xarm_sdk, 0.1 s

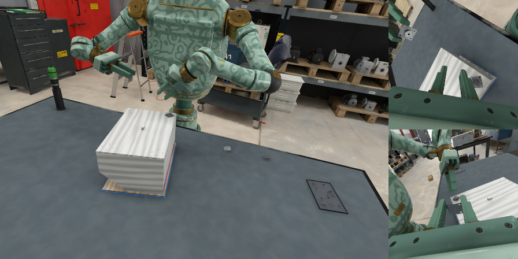R 397 -104 311, -4 95 -30, 100 4 -2, 31. L 383 33 250, 0 -69 -73, -46 64 -61, 27. Base. Camera 1128 355 574, -84 -20 -51, -29 95 10
right.set_servo_cartesian([396.6, -103.5, 311.5, -175.4, -72.4, 87.7])
right.set_gripper_position(236)
left.set_servo_cartesian([383.3, 33.5, 249.9, -139.9, -18.4, -159.2])
left.set_gripper_position(210)
base.move(0.0, 0.0, 0.0)

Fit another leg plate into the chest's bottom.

right.set_servo_cartesian([401.7, -76.0, 318.4, -181.2, -77.7, 93.5])
right.set_gripper_position(190)
left.set_servo_cartesian([385.1, 26.8, 256.9, -136.6, -25.7, -155.1])
base.move(0.0, -0.1, 0.0)
